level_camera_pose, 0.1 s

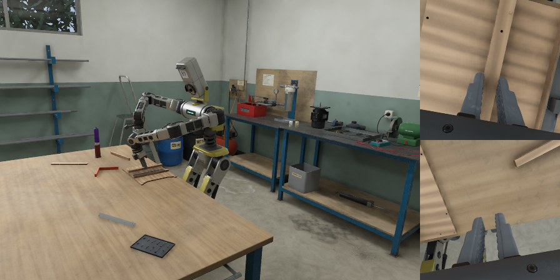R -494 577 2064, 0 100 0, -59 0 81, 16. L -415 673 1867, 28 94 20, 59 0 -81, 18. Base. Camera 708, 1 25 97, 100 -3 0
R377644766500600500441500581016 L396668717528594520559500419018 B500500500

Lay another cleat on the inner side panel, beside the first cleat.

L396669717528594520559500419010
